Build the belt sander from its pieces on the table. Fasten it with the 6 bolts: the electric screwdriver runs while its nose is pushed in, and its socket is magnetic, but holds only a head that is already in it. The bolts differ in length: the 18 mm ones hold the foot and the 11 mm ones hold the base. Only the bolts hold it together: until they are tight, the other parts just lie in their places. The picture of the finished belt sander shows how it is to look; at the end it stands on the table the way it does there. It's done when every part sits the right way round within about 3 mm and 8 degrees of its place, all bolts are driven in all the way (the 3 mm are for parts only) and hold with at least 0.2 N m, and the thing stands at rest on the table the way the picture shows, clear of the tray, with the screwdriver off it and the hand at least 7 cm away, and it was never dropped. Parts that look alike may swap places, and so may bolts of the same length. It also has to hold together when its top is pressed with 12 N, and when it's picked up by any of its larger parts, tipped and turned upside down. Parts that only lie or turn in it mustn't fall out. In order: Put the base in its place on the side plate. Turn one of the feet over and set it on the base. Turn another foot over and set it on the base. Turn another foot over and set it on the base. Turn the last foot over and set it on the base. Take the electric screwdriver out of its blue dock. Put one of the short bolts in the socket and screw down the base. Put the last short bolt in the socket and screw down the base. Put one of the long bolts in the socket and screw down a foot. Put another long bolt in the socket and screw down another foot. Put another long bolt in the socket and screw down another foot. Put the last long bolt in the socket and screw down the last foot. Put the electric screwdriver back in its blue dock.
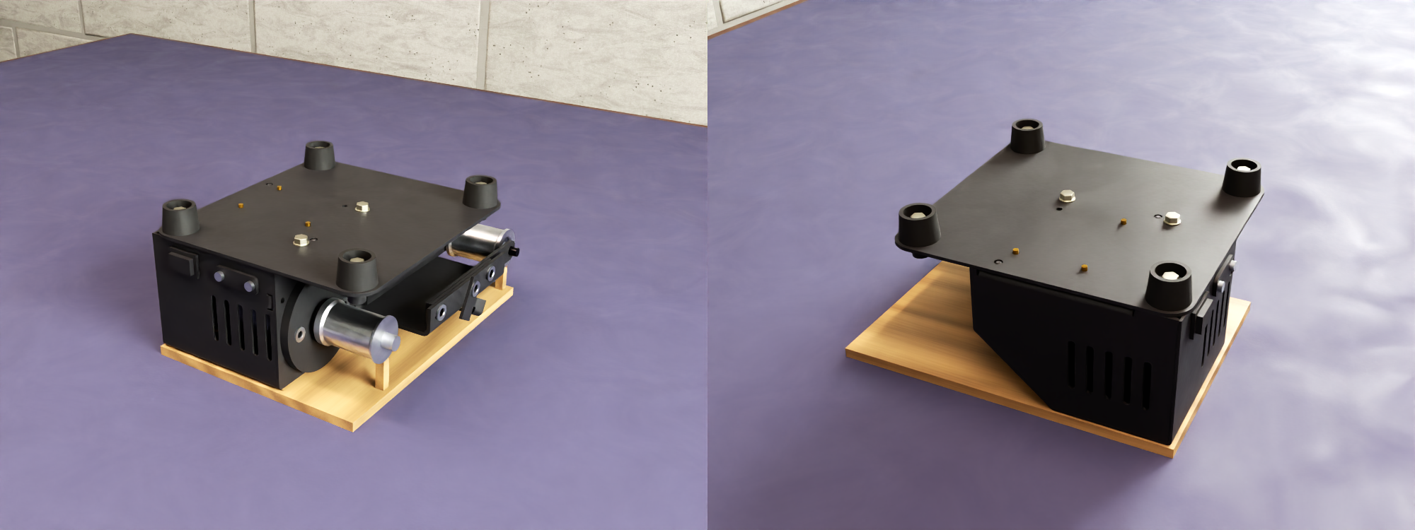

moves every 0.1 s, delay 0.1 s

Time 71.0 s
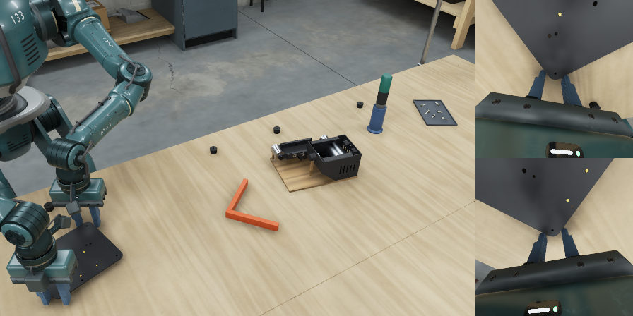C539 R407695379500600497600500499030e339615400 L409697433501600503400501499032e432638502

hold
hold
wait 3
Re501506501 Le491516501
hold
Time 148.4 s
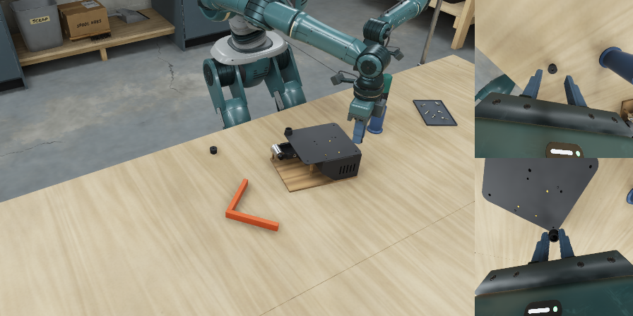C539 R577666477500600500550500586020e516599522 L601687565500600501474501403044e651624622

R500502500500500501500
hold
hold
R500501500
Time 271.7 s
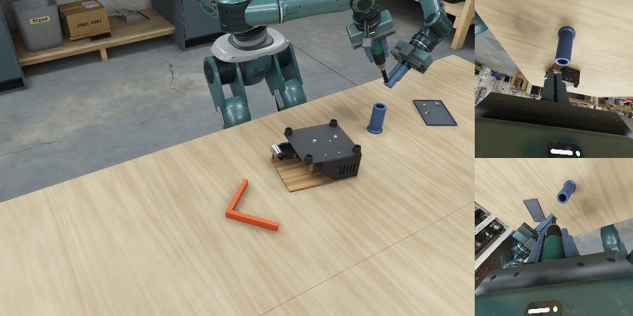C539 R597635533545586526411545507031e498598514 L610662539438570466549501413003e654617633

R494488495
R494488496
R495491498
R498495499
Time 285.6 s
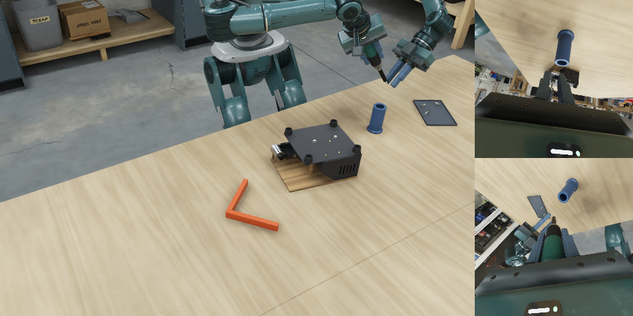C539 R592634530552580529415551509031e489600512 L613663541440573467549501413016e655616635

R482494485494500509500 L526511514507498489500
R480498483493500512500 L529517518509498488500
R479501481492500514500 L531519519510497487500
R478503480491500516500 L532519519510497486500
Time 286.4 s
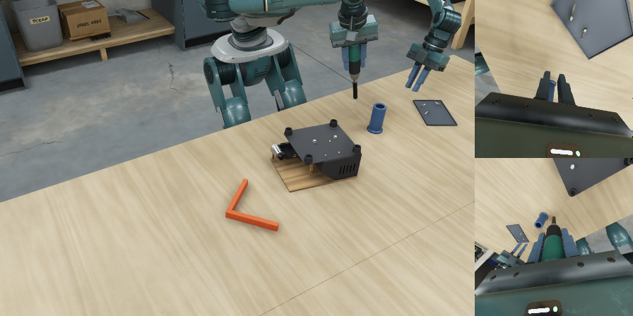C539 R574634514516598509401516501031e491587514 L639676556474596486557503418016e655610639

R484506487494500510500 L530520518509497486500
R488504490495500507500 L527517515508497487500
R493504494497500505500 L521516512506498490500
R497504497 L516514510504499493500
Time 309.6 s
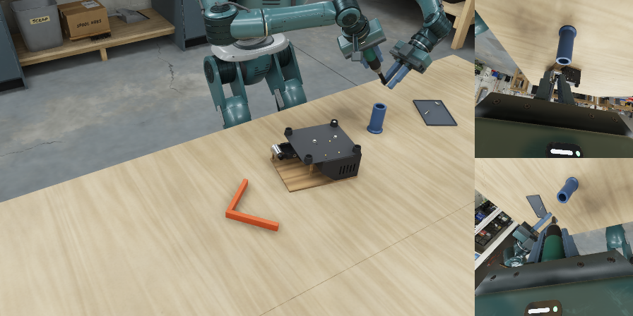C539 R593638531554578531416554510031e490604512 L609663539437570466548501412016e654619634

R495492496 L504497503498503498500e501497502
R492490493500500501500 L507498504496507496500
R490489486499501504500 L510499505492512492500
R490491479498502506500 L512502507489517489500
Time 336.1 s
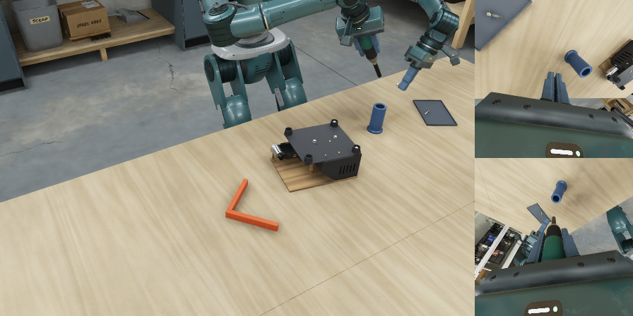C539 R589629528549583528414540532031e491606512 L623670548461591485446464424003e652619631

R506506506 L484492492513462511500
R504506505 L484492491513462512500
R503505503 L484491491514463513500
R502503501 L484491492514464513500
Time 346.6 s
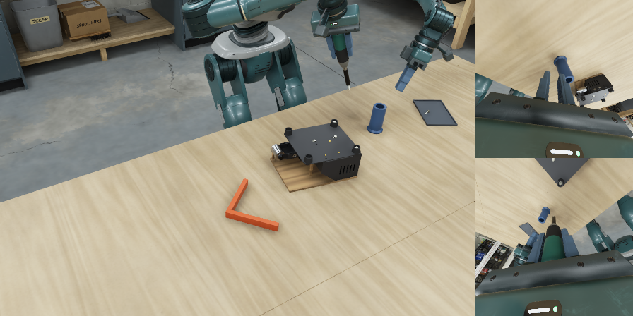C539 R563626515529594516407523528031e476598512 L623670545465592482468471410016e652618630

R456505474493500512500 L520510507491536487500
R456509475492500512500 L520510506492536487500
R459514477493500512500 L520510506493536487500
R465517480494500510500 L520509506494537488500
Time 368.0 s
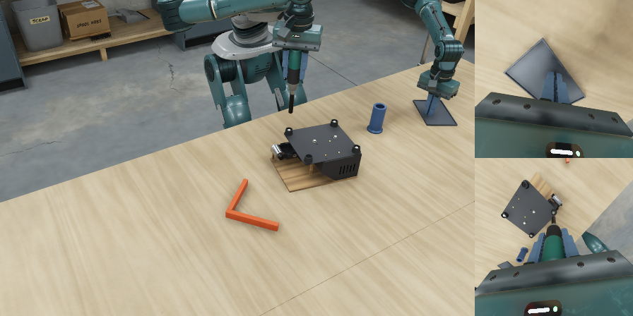C539 R535632499500600500403501526031e463596513 L655697553501600499437501577003e650623626

hold
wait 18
R503499502500500499500 L500498500
R506499504500500498500 L500495500
R510499508500500497500 L498492500500497501500
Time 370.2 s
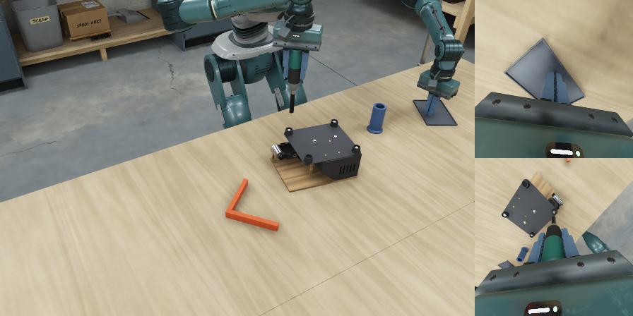C539 R536632499502600500404502526031e463597513 L655696553501600499437501577003e650623626

R513498511501500495500 L495489499500493503500e502493500
R519497515501500493500 L491486497500486505500
R523497518501500492500 L487483496501479507500
R526497520501500492500 L482483495502472509500
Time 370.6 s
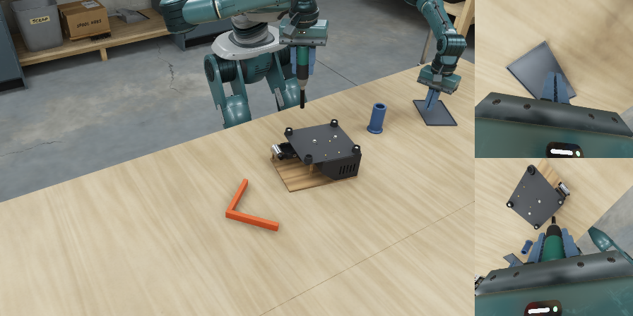C539 R544631505511599501404511526031e466597513 L651690552494600499422496563003e651620626

R527498521501500491500 L478484493503467511500
R527498520501500491500 L476486493505463512500
R527497520501500491500 L476486493507462512500
R526497520501500491500e509500499 L476486492509461513500e499498495
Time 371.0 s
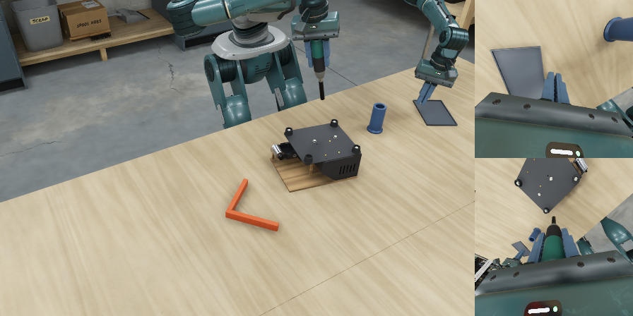C539 R555630514524597502406523527031e470599512 L641683549478598499403479514003e650621624

R526497520500500491500 L476486492510461513500
R526496520501500490500 L476485492512462513500
R526496522501499490500 L475485493513464514500
R526497522501500491500 L475485492515464514500
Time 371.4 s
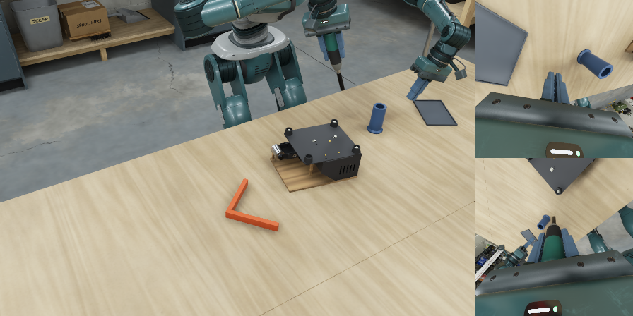C539 R567629523537593503410535527031e475600512 L630677546460592498418464456003e650621622

R526496522501500491500 L475485492517465514500
R526496521501500491500 L475484492519466514500
R525496521501500491500 L475484492520466514500e498498494
R524498519501500491500 L477484493521468513500
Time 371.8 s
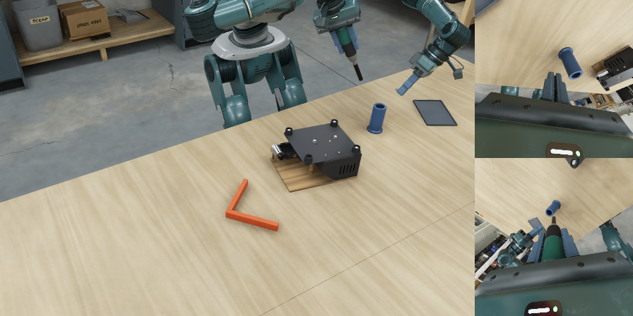C539 R578627532549587504416546527031e481602512 L619670542444583497460470413003e648621619

R523500517500500492500 L479485494522471513500
R520503514500500494500 L482487494519475512500
R516505509501500496500 L485489495516480510500
R512507505 L490492497512486507500
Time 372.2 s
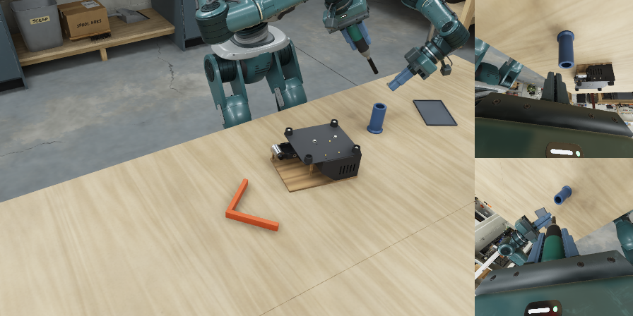C539 R587629538557582505420554528031e487604512 L611664540432573496499494400003e648621618

R508507502500500499500 L493495497507491504500
R504506501 L497498498503496502500
R502504501 L499500500
hold
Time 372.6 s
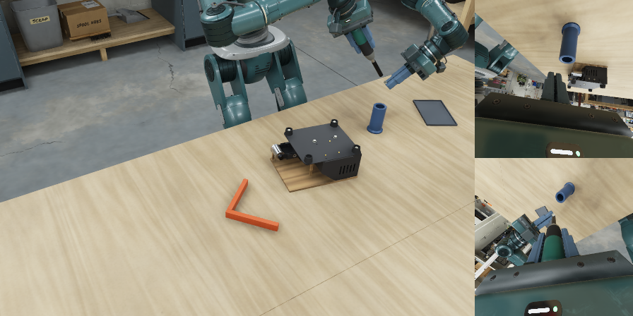C539 R589632539558582505421554528031e489606512 L609663539429570495507501400003e647622617

hold
R500499500
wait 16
R500500500
R502504499500500498500
R503508499500500496500
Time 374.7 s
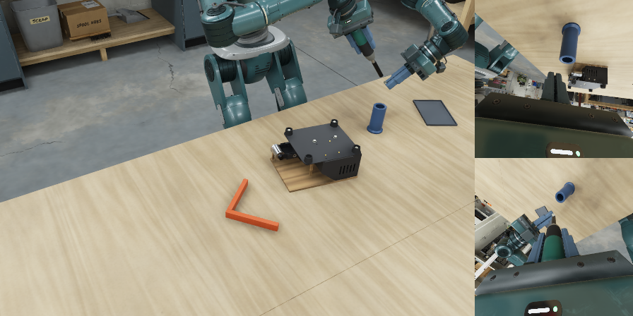C539 R589632539558581505421554528031e489606512 L609663539429570495507501400003e647622617

R503510498500500496500
R503509499500500497500
R503505500500500498500 L500499500
R503502500
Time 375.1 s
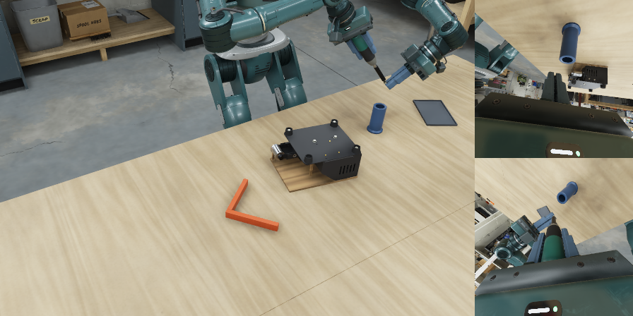C539 R591636538562578505424558528031e487610512 L609663539429570495507501400003e647622617

R501501501
R499502501
R499503500
R499503498
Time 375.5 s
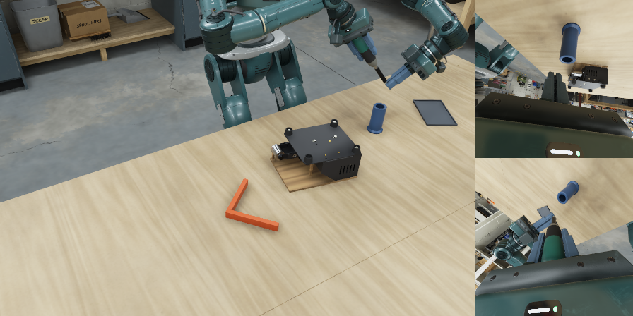C539 R591637539562578505424559528031e487610512 L609663539429571495507501400003e647622617

R501501498
R503500499
R503500500
R503501501
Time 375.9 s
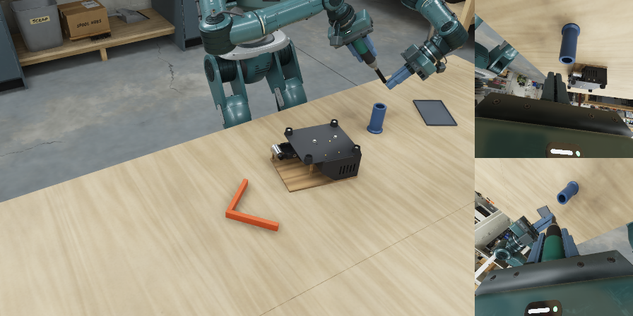C539 R592637538562578506424558528031e488610512 L610663539430571495508501400003e648622617

R501502501500500499500
R501503500
L498498500500500501500
R502502499
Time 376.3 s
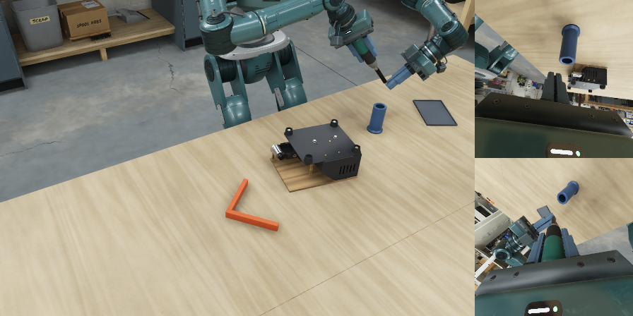C539 R592638538562578506424559528031e488611512 L610663539430571495508501400003e648622618

R504503500 L498498500500500501500
R505504500
R505504500
R504504500
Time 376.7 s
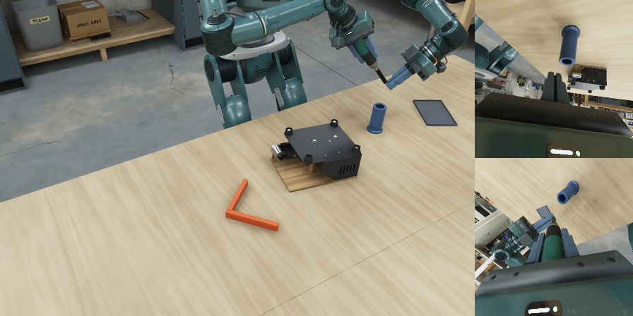C539 R593638538562578506424558528031e489611513 L610663539430571495508501400003e648622618

hold
hold
hold
hold
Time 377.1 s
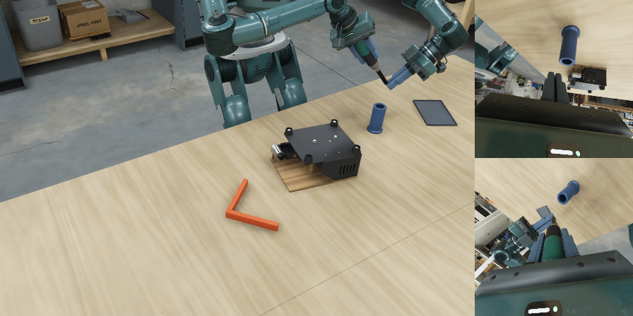C539 R593639538562578506424559528031e489611513 L610663539430571495508501400003e648622618

R499499500
R497497499
R497497499
hold
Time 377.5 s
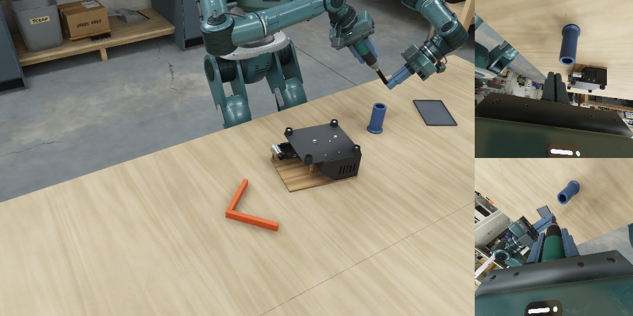C539 R592638538562578506424559528031e488611512 L609663539429571495508501400002e647622617

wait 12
L500500500500500500514
hold
hold
hold
hold
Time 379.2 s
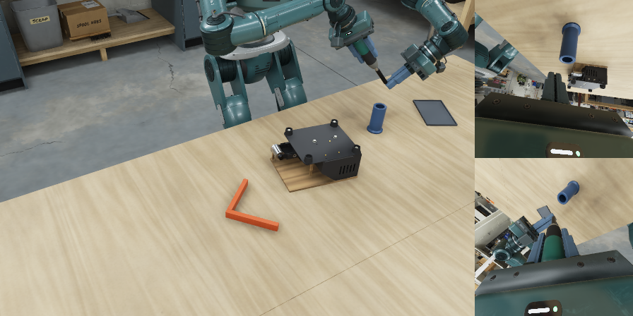C539 R592638538562578506424559528031e488611512 L609663539429570495508501400002e647622617

R500499500
hold
hold
hold
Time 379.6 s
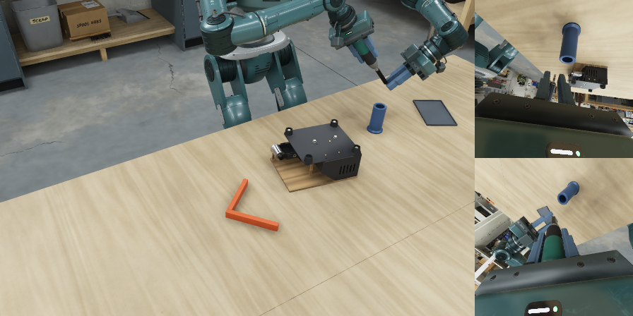C539 R592638538562578505424559528031e488611512 L609663539429570495508501400016e647622617

R498497500 L501499500
R496495500 L503498501
R494490500 L508497503500500498500
R492486499500500501500 L512497505500500496500
R489481496500500503500 L519497509501500493500
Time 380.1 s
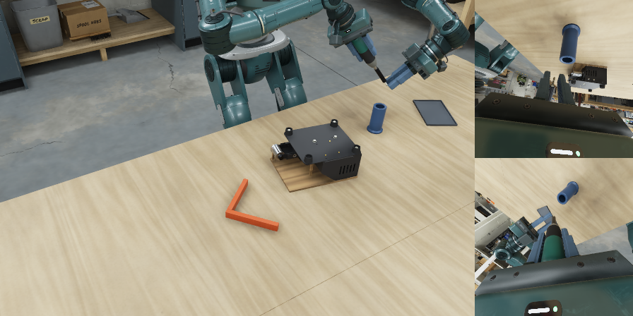C539 R590635538562578505424559528031e486609512 L612662539431572495508501400016e648620619

R487479492499500504500 L525498512501500490500
R485480484499500506500 L531500516501500486500e508484514
R483484476499500508500 L536501518502500483500
R479489467499500510500 L539502519502500482500
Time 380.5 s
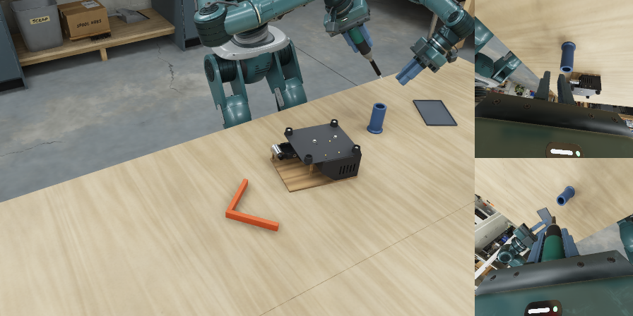C539 R584627533556583505419552527031e483602512 L624661545444583496508501400016e651614624

R475495462499500511500 L540503519502500481500
R473498457499500511500 L541502521502500481500
R472499455499500511500 L540502522502500481500
R472501454499500511500 L538502522502500481500
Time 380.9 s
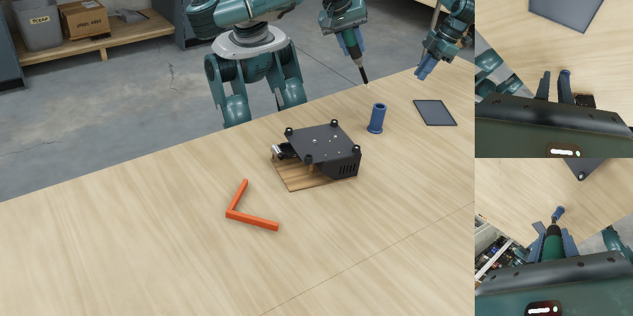C539 R573625516541591504412539527031e479599512 L641663554469595498509501400016e654610632

R473502454498500512500 L536500520502500482500
R472501454498500512500 L532499517501500485500
R472501454498500511500 L526500514501500488500e502492511
R473504455498501511500 L518501510501500492500
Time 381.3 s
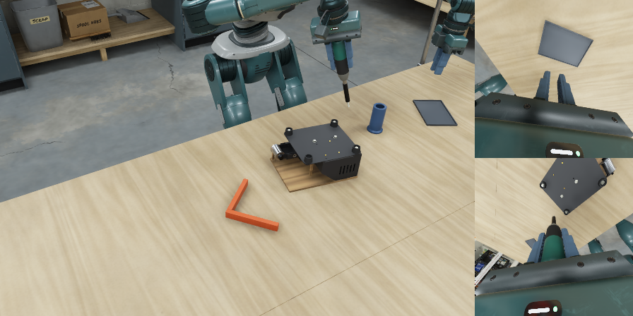C539 R561626496525597503406524526031e478596512 L656663562493600500509501400016e655607638

R474508456498501511500 L511500506501500495500
R475514459498500511500 L505500503501500497500
R477517464499500510500
R481517470499500508500
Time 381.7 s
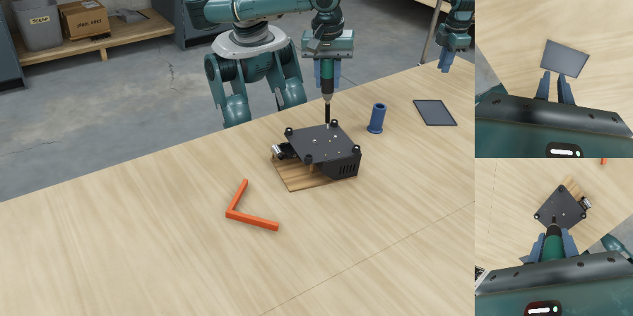C539 R550630478509600501404508526031e482595512 L660663564500600501509501400016e655606639

R486516477498500506500
R492513486498500504500
R496509492499500503500
R499504497
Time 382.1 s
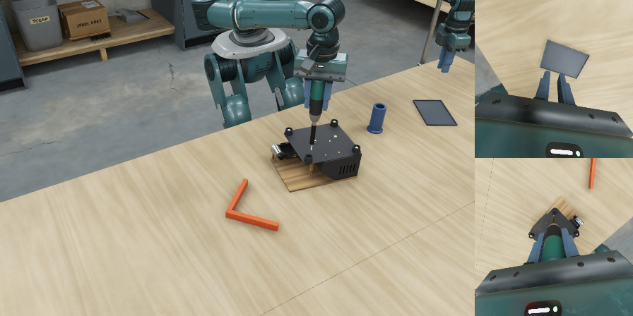C539 R545637469501600500403501526031e484596512 L660663564500600501509501400016e655606639

hold
hold
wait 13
R499500500
R499502501
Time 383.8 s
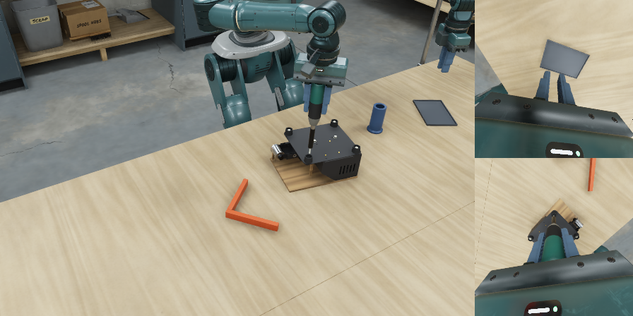C539 R545638469500600499403500526031e484596512 L660663564500600501509501400016e655606639

R499504501
R500505501
R500505500
R500504500
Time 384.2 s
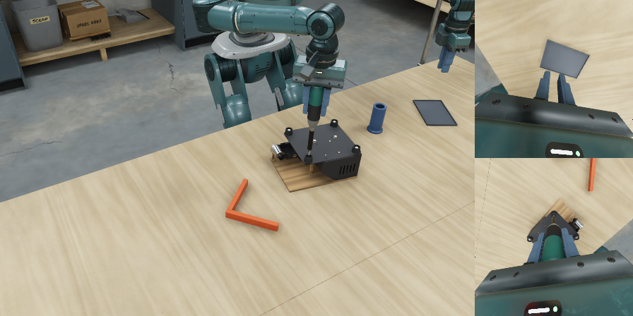C539 R544640469500600499403500526031e484597512 L660663564500600501509501400016e655606639

R499502500
R499501500
hold
R500500500
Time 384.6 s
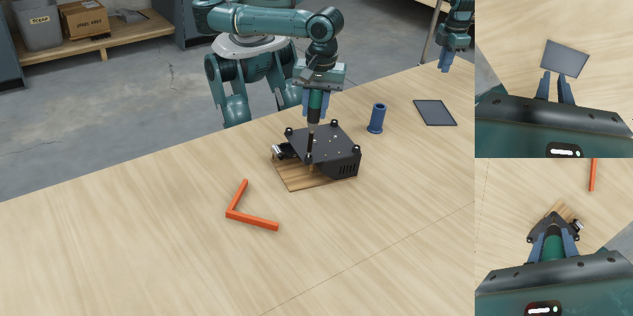C539 R544641469500600499403500526031e483598512 L660663564500600501509501400016e655606639

hold
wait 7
R500500500
R500502500
R501505501
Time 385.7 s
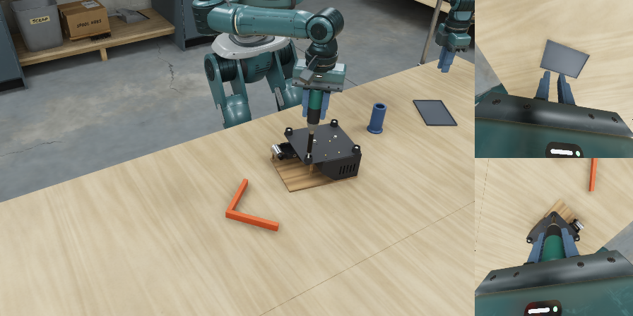C539 R544642469500600499403500526031e483598512 L660663564500600501509501400016e655606639

R501506501
R500506500
R499506500
R499506501
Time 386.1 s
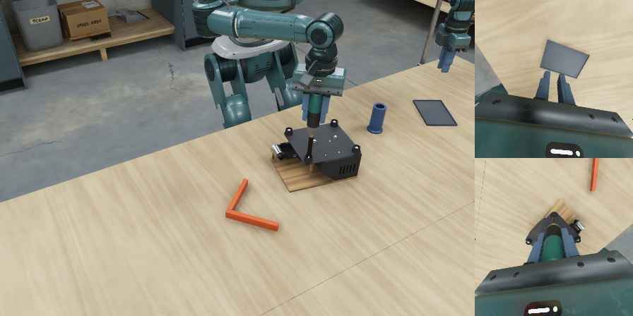C539 R544645469500600499403500526031e483599512 L660663564500600501509501400016e655606639

R499506500
R498508500501500500500
hold
R499506499
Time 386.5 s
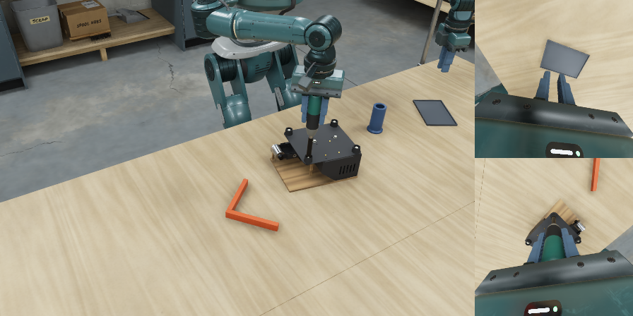C539 R544645469501600499403501526031e482600512 L660663564500600501509501400016e655606639

R500506499
R500507499
R501507500
R501507500
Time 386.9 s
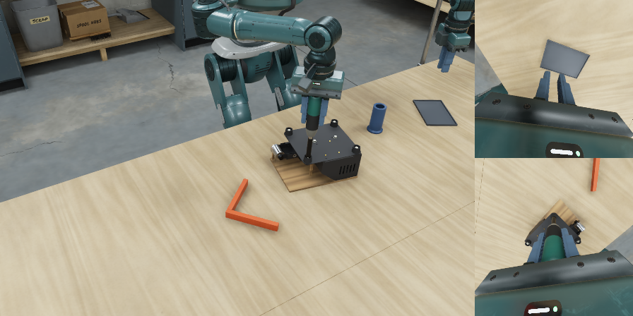C539 R544646469500600500403501526031e483600512 L660663564500600501509501400016e655606639

R501507501
hold
R500507501
R499507501
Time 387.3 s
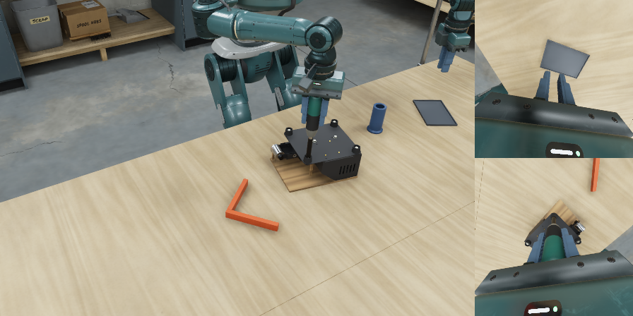C539 R544646469500600499403500526031e483600512 L660663564500600501509501400016e655606639

R499508501
hold
R500508500
hold
